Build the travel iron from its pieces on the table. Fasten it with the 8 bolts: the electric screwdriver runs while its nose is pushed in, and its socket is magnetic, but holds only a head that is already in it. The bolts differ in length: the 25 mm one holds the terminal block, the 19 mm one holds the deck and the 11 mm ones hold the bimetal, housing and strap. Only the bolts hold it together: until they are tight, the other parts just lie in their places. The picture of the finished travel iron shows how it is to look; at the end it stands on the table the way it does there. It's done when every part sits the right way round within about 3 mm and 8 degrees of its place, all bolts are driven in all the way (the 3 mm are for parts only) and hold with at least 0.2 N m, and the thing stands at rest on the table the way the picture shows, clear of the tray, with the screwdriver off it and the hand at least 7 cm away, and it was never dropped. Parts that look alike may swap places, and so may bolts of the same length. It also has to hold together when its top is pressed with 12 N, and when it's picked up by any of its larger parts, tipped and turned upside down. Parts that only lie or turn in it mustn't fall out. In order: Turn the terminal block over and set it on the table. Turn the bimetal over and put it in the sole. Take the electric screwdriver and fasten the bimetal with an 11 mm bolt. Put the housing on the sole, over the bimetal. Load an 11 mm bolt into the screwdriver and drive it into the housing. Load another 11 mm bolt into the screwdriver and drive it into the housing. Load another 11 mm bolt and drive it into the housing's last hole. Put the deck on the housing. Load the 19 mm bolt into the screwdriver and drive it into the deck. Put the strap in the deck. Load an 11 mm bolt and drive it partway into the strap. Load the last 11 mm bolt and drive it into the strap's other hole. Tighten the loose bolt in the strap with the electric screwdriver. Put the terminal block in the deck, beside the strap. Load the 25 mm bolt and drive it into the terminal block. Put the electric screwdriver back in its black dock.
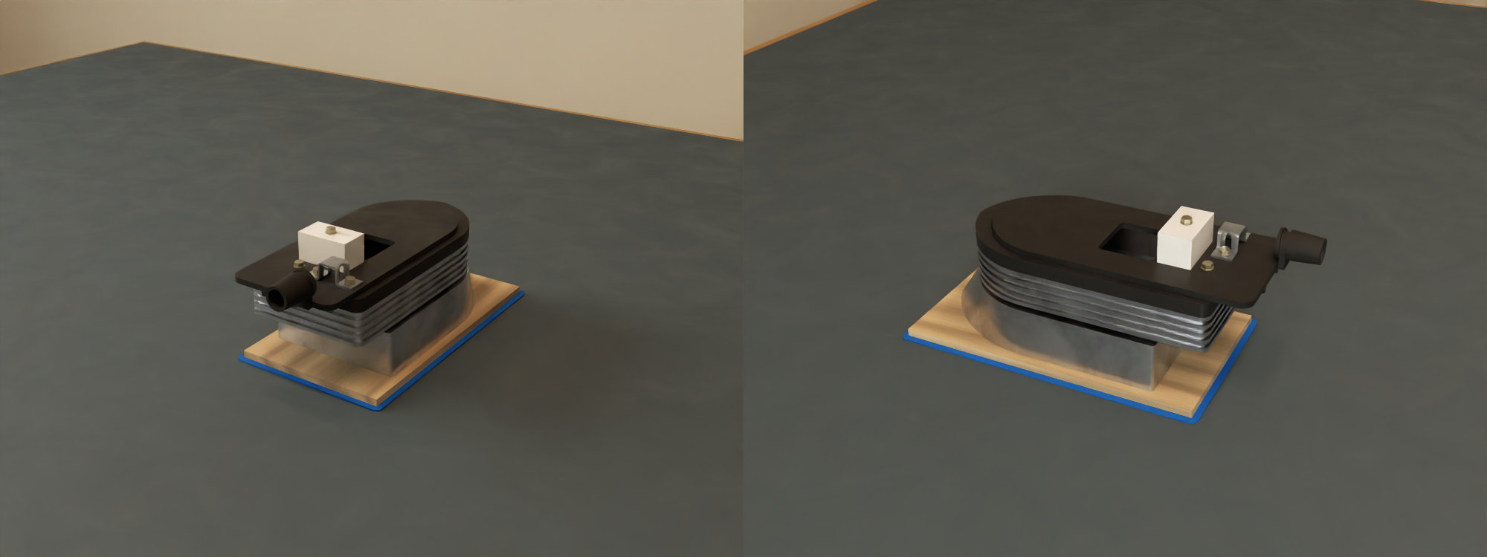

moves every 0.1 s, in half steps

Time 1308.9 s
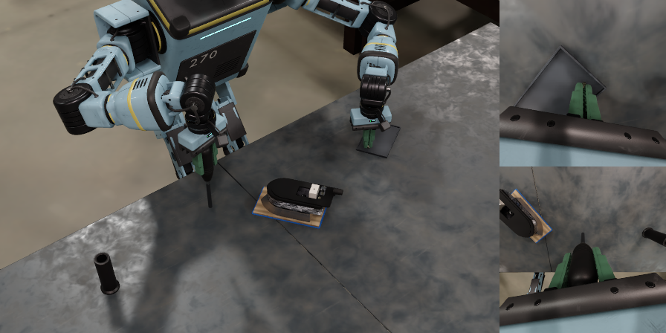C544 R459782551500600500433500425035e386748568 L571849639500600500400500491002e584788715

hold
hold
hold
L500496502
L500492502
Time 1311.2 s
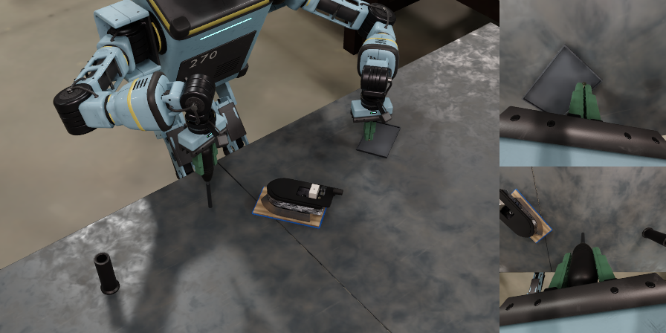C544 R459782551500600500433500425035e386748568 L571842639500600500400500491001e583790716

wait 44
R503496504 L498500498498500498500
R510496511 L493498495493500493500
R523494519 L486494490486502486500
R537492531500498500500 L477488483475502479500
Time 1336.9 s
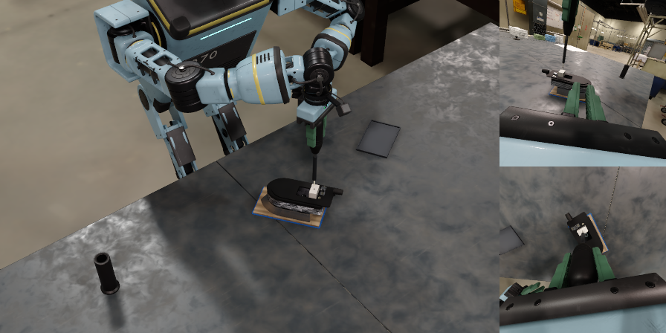C544 R526784574501600499443500418035e450744581 L523810633474503403403500526011e565804758

hold
hold
hold
hold
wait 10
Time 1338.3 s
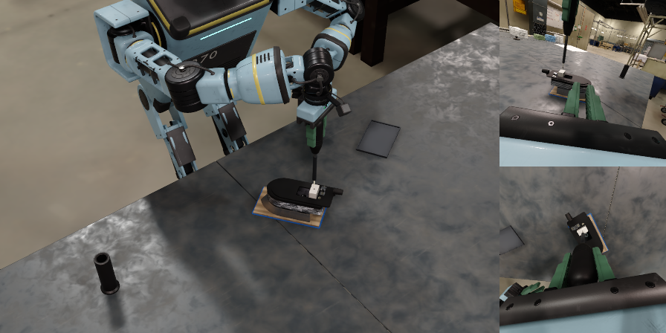C544 R526784574501600499443500418035e450744581 L523810633474503403403500526011e565804758

hold
hold
hold
hold
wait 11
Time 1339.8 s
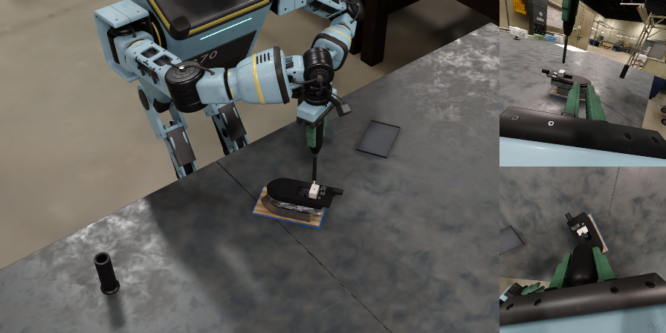C544 R526784574501600499443500418035e450744581 L523810633474503403403500526011e565804758

hold
hold
hold
hold
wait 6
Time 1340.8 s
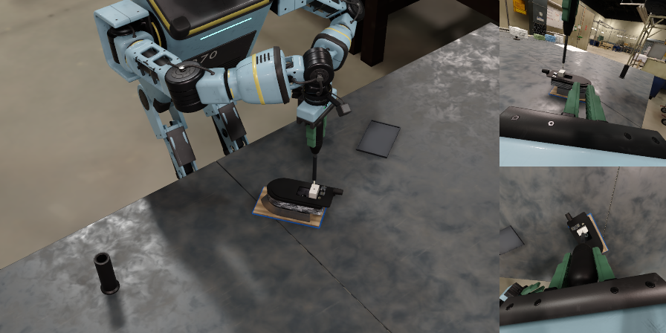C544 R526784574501600499443500418035e450744581 L523810633474503403403500526011e565804758

hold
hold
hold
hold
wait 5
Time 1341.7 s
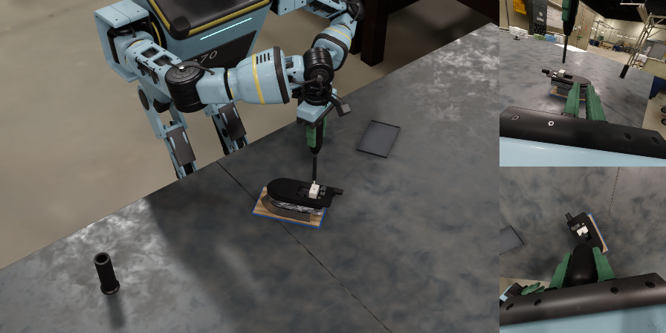C544 R526784574501600499443500418035e450744581 L523810633474503403403500526011e565804758

hold
hold
hold
hold
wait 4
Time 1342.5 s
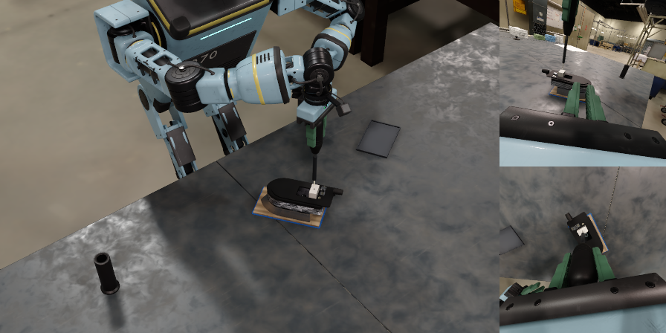C544 R526784574501600499443500418035e450744581 L523810633474503403403500526011e565804758

hold
hold
hold
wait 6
R500500502
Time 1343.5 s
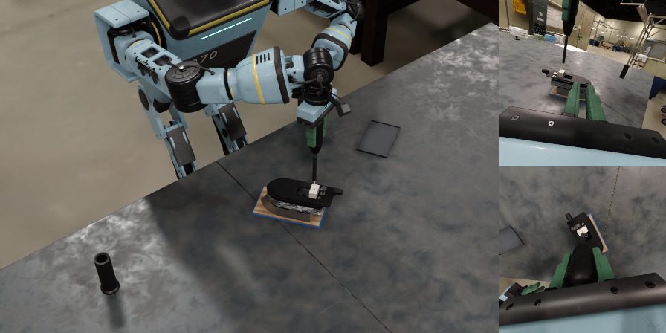C544 R526784574501600499443500418035e450744581 L523810633474503403403500526011e565804758

R502502502
R502506502
R500508502
R500508500
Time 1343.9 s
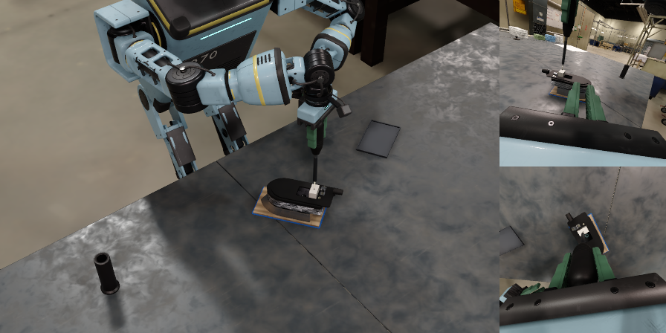C544 R526786574501600499443500418035e450745581 L523810633474503403403500526011e565804758

R500508500
R500508500
R500508500
R500508500
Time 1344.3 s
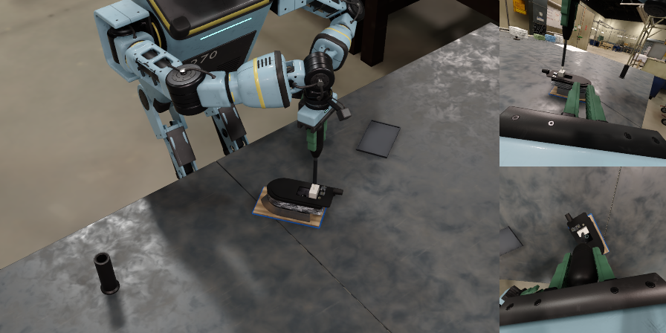C544 R526788574501600499443500418035e450746581 L523810633474503403403500526011e565804758

R500508500
R500508500
R500508500
R500510500
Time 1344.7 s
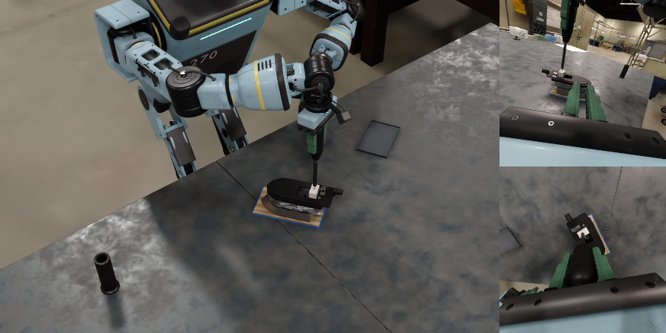C544 R526790574501600499443500418035e450748580 L523810633474503403403500526011e565804758

R498510500
R498510500
R500512500
R500512500
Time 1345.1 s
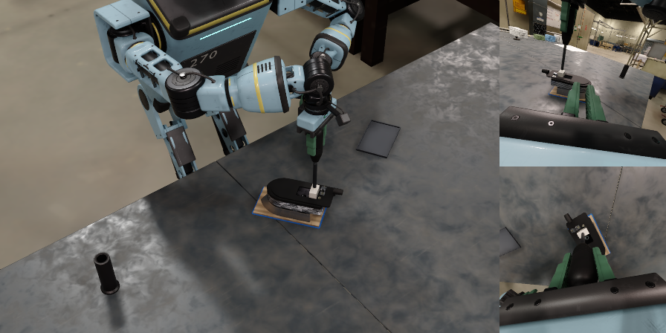C544 R526792574501600499443500418035e450749580 L522810633474503403403500526011e565804758

R500512500
R500512500
hold
hold
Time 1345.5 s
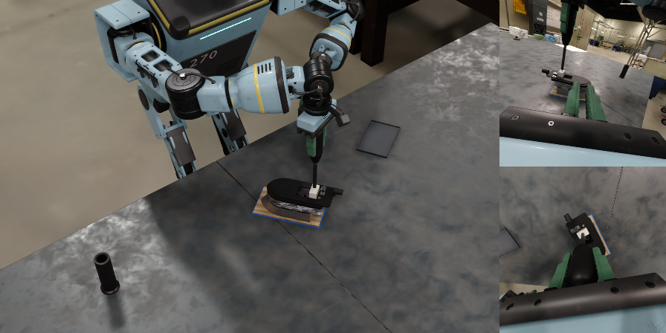C544 R526792574501600499443499418035e450749580 L522810633474503403403500526011e565804758

hold
hold
R500510500
hold
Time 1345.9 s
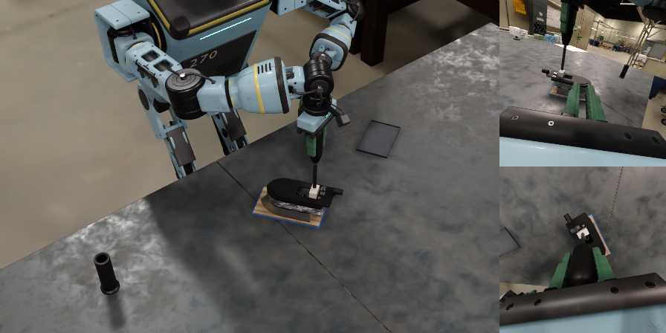C544 R526792574501600499443499418035e450749580 L522810633474503403403500526011e565804758

hold
hold
R500510500
hold
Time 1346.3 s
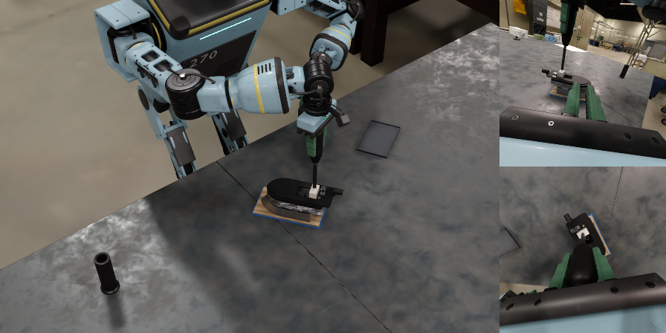C544 R526793574501600499443500418035e450749580 L522810633474503403403500526011e565804758

hold
R500510500
hold
hold
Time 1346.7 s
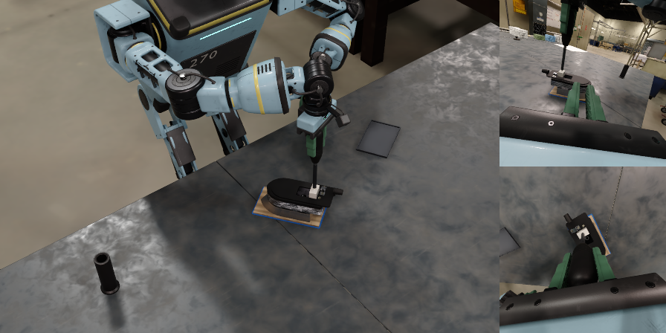C544 R526793574501600499443500418035e450749580 L522810633474503403403500526011e565804758

R500510500
hold
hold
R500510500
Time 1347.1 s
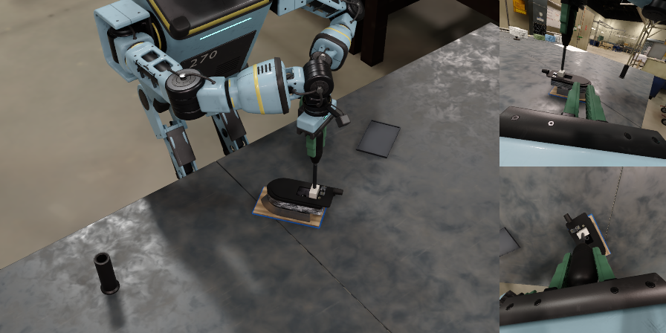C544 R526793574501600499443500418035e450749580 L523810633474503403403500526011e565804758

hold
hold
R500510500
hold
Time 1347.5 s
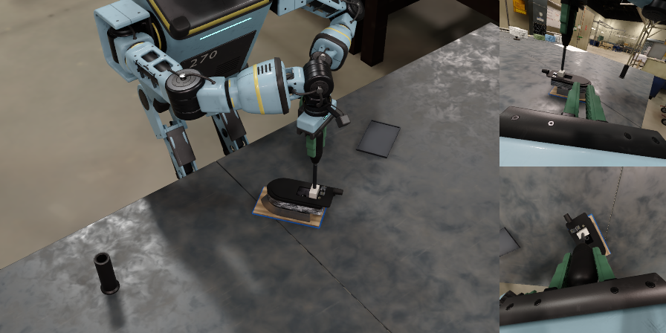C544 R526793574501600499443500418035e450749580 L523810633474503403403500526011e565804758

hold
R500510500
hold
hold
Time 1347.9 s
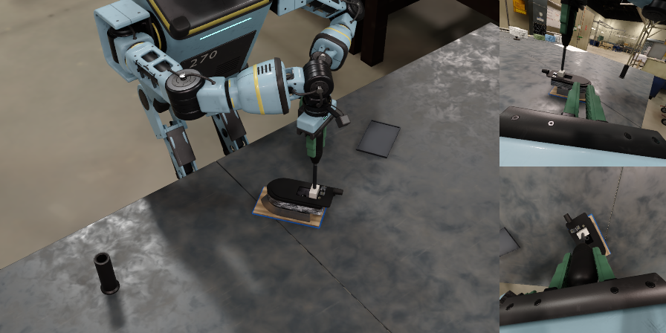C544 R526793574501600499443500418035e450749580 L523810633474503403403500526011e565804758

R500512500
hold
hold
hold
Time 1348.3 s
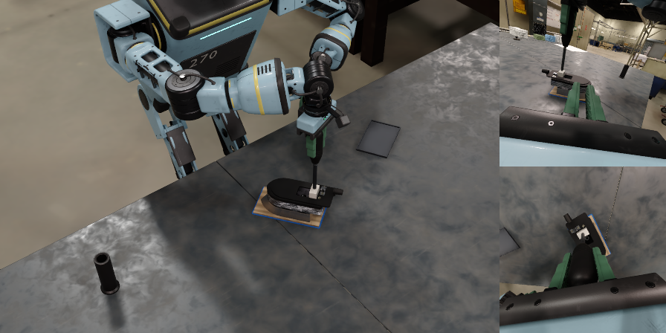C544 R526793574501600499443500418035e450750580 L522810633474503403403500526011e565804758

hold
hold
hold
hold
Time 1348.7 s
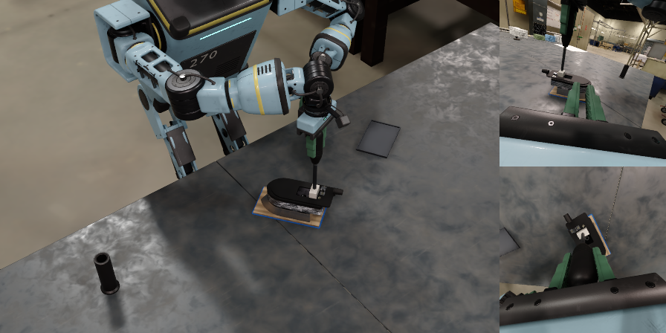C544 R526793574501600499443500418035e450750580 L522810633474503403403500526011e565804758

hold
hold
hold
R500512500
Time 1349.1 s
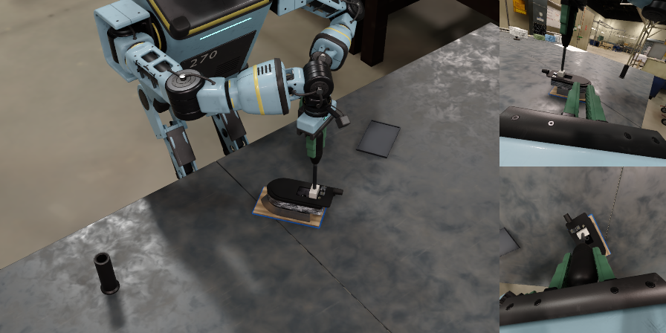C544 R526793574501600499443500418035e450750580 L523810633474503403403500526011e565804758

hold
hold
hold
hold
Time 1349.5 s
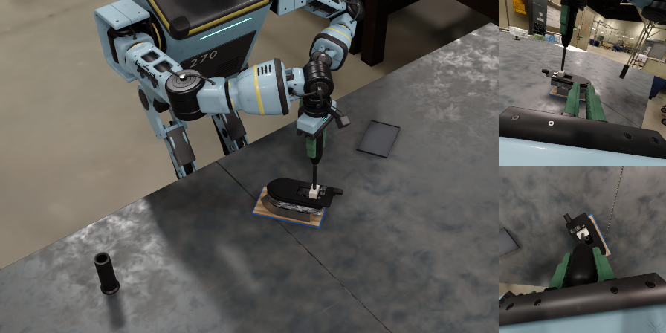C544 R526794574501600499443500418035e450750580 L522810633474503403403500526011e565804758

hold
hold
hold
hold
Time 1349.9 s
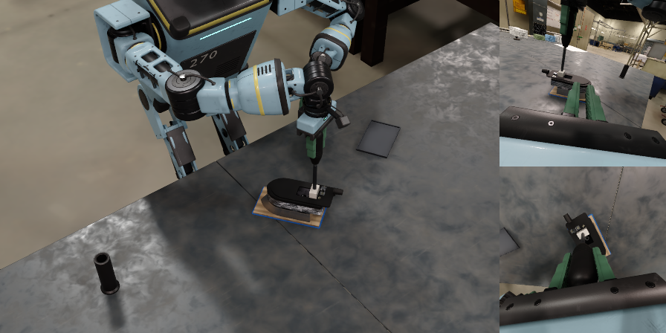C544 R526794574501600499443500418035e450750580 L523810633474503403403500526011e565804758

hold
R500512500
hold
hold
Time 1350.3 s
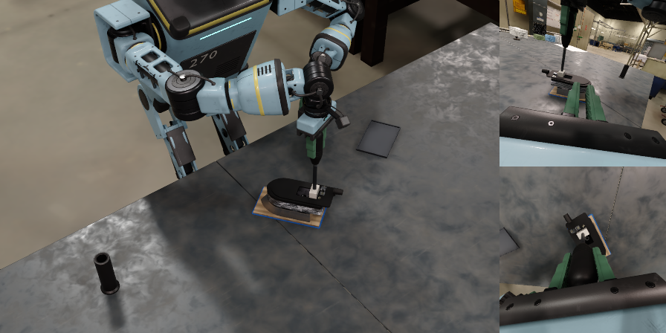C544 R526794574501600499443500418035e449750580 L522810633474503403403500526011e565804758

hold
hold
hold
hold
